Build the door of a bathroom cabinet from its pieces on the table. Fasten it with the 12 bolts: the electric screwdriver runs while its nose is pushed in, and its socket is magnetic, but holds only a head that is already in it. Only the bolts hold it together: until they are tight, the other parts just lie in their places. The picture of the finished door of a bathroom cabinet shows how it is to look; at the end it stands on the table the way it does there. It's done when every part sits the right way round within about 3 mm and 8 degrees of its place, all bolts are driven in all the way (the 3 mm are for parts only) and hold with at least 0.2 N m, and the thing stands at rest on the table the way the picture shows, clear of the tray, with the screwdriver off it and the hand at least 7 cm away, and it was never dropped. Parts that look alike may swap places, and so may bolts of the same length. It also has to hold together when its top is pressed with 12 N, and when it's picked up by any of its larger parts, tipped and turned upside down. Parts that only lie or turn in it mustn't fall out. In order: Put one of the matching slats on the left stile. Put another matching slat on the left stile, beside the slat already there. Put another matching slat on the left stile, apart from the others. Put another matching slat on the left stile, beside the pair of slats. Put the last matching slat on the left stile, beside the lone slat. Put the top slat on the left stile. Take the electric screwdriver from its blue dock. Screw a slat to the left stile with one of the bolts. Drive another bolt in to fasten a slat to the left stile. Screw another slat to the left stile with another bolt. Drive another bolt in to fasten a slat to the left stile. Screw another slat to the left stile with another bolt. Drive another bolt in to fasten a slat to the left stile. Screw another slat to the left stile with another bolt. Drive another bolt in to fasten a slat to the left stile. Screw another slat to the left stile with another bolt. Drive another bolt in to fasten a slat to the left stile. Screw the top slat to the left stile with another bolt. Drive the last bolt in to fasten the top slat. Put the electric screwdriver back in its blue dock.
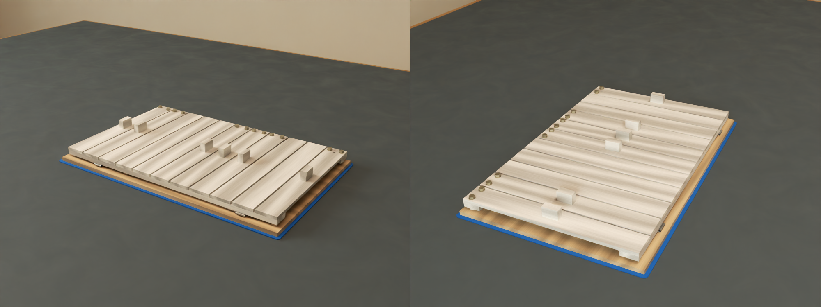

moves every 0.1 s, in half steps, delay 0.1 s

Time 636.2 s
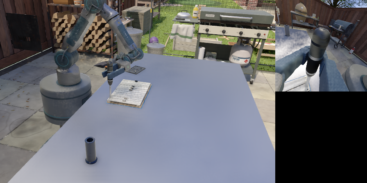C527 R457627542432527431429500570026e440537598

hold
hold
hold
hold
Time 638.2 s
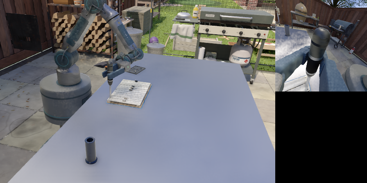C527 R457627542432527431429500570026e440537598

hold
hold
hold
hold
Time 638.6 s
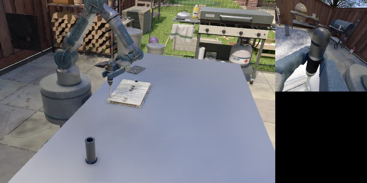C527 R457627542432527431429500570026e440537598

hold
hold
hold
hold
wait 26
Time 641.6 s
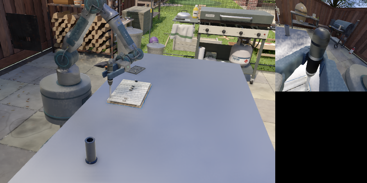C527 R457627542432527431429500570026e440537598

hold
hold
hold
hold
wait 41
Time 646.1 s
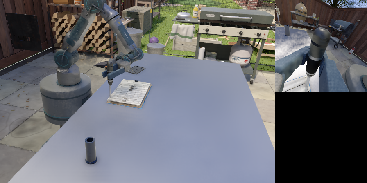C527 R457627542432527431429500570026e440537598

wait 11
R499498499
R500494500
R500490500
R500488500
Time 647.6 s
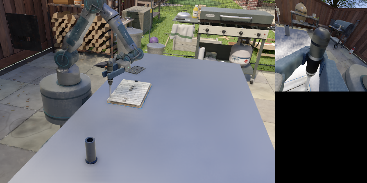C527 R457626542432526431429500570026e440537598

R499484501
R497480503
R496480504499500499500
R496476501
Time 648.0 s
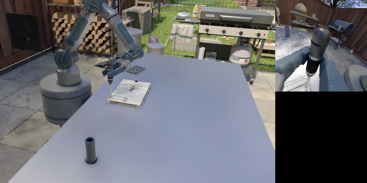C527 R457624542432526431429500570026e438536598

R497476500501502499500
R499480501506506497500
R500484511513510496500
R502488527518516496500
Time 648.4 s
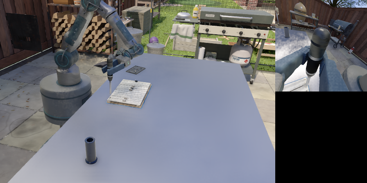C527 R457620542431528433430499572026e435535599

R504490548525520494500
R508494565527522492500
R508498583528524490500
R507504592528524493500
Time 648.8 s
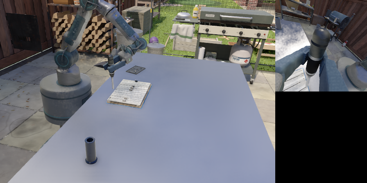C527 R458618551425541448439489579026e433533599

R506508596526524493500
R508510596526524493500
R509508600525524494500
R510506606523524492500
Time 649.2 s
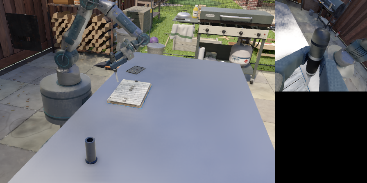C527 R460620570421552469452477584026e433533601

R509508608522522493500
R509510608523522494500
R513514606525524494500
R514516607524524495500
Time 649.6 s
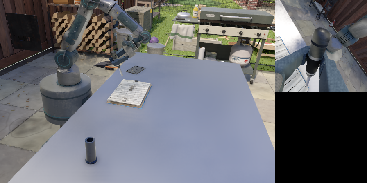C527 R462622592420559490463465586026e434533604

R512518609522524493500
R507518613521524493500
R505520614523526493500
R504522614524526495500
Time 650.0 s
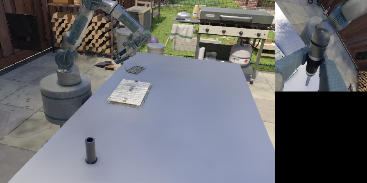C527 R465626614422562511475453584026e435534607

R504526613524528494500
R504528613523528493500
R503532609523530494500
R501538603524530496500
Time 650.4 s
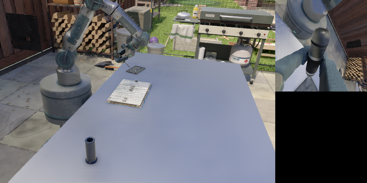C527 R466632637429561535487440579026e437535611

R502542580521528496500
R500542555517522495500
R497534530510516497500
R495522516
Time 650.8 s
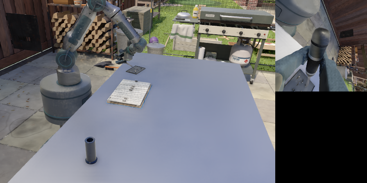C527 R467640655438556555499429571026e440537613

R496510504502504498500
hold
R498498498
hold
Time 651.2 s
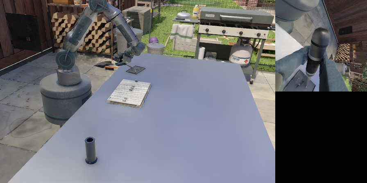C527 R466644657441555559501427569026e441538613

hold
hold
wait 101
R496498502500502500500
R496502512500508500500
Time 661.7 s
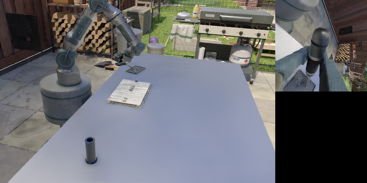C527 R466644657441555559501427569026e441538613

R497504518500512500500
R502506514
R504506506
R504504502
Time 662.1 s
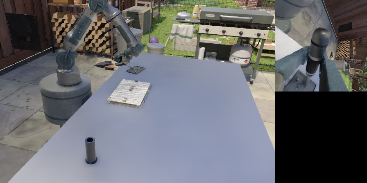C527 R466646660444555562506427569026e441538613

R504502502
R506498504
R508496508
R510496510
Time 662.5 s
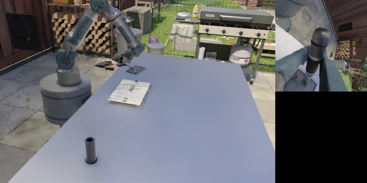C527 R468646661444555562506427569026e443539614

R512498512
R516496512
R514496512
R514494510
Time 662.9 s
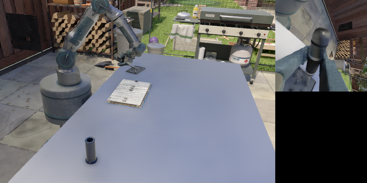C527 R471646663444555562506427569026e444540615

R512496510
R512496512
R514498512
R514496512
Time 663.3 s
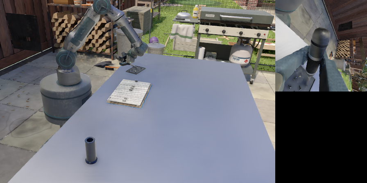C527 R474646666444555562506428569026e446541616

R514496512
R512496512
R512496510
R512496508500502498500
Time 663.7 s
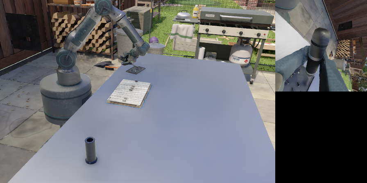C527 R477646669444555562506428569026e448543617

R510498508500504498500
R502498510500508498500
R496496516500512500500
R493496520500518500500
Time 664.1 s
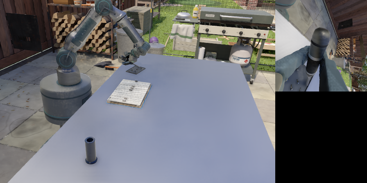C527 R479647671447555564508427568026e449543618

R493496522500522500500
R493496525500522500500
R492496525500522500500
R495496525500520498500
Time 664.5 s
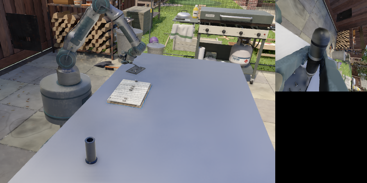C527 R478646676457555572519428567026e444540618

R496496526502520500500
R496496524502520499500
R497498522502518499500
R496498523502518499500
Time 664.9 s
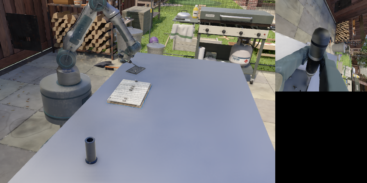C527 R477646681469555577529428563026e440537619

R498498522500518500500
R500498520500516500500
R505498511500510500500
R509496500
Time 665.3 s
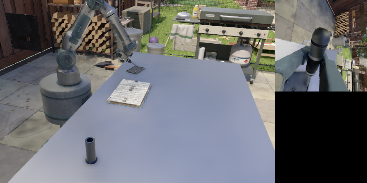C527 R477647686479555581536428559026e436535619

R512496493502500499500
R515496490
R516496491
R517496490
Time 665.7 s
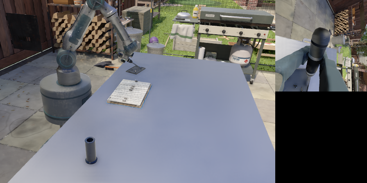C527 R480647684480555581537428558026e436535619

R517496490
R516498491
R511498491
R508498493
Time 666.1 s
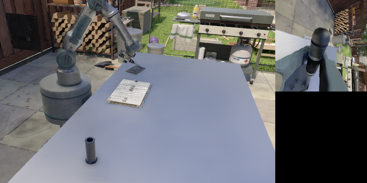C527 R484647683481555581537428558026e438536618

R506496494
R503498496
R501496497
R497496499
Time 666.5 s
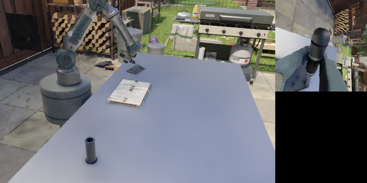C527 R485647682481555581537428558026e439537618

R493492499
R488490500
R489488497
hold
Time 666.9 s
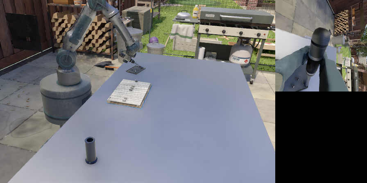C527 R484646682480555581537427558026e439536618

R496494497
hold
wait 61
R498496488500492500500
R498496471500480500500
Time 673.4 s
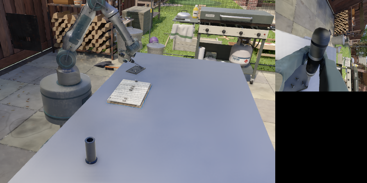C527 R483645682480555581537427558026e438536618

R499496460500470500500
R502496457500466500500
R502496456498464501500
R504496454500464500500
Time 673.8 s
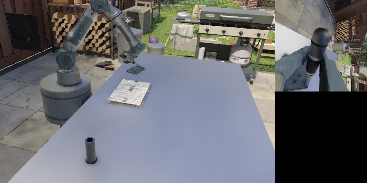C527 R484645675466555576526427564026e443539616

R507494455500462500500
R511494455500462500500
R514496456500464500500
R515498455500464500500
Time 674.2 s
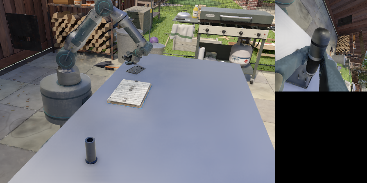C527 R486645666447555565509428569026e451544615

R516498456500464500500
R517496459500464500500
R511500475500474500500
R507504495
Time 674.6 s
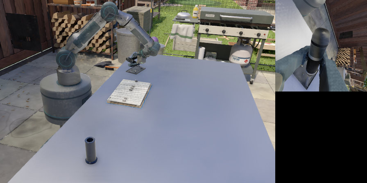C527 R489645657433555550492428569026e458551616

R501504504
R501502504500500498500
R501498504500502498500
R500496508500504500500
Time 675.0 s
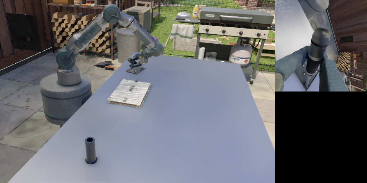C527 R491646657430555546488428568026e461553617

R494496515500512500500
R486498523500520498500
R482498527498526500500
R483496530498528500500
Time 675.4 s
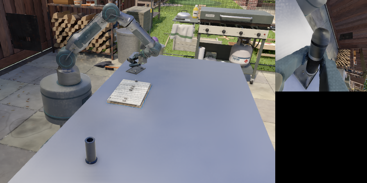C527 R490647660434555551493427568026e459552617

R485496528500526500500
R484496527500526500500
R487496528500524500500
R489496528500524500500
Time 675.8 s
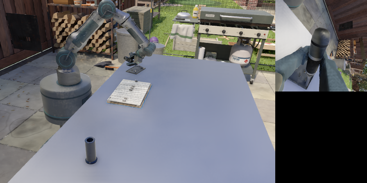C527 R487647666445555563506428569026e453546616

R490498529500524500500
R489498527502522500500
R492498526500522500500
R493498524500520500500
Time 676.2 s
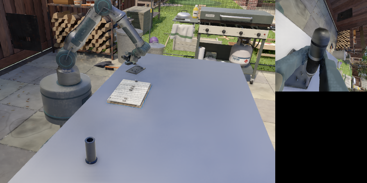C527 R485647672457555571518428567026e448542616

R493496522500522500500
R496496522501522502500
R499494521501522502500
R499496522500520500500
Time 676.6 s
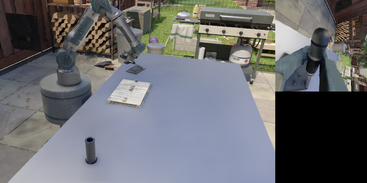C527 R484647677468555577528427563026e443539617

R501498513498514501500
R503498501
R505496496
R503496496
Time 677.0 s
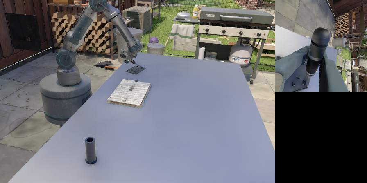C527 R485647680476555580534428560026e441538617

R497496499
R493494499
R490490498
R488486499
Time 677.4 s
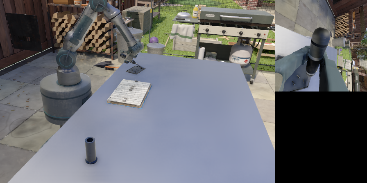C527 R485646680476555580534428560026e441538617

R490488498
hold
hold
hold
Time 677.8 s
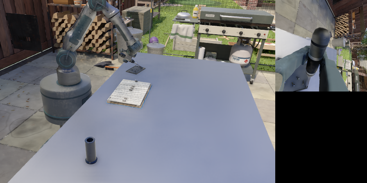C527 R483645680476555580534428560026e439537617

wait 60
R500496496504500500500
R504492489515502504500
R506490481526504507500
R508492476531504509500
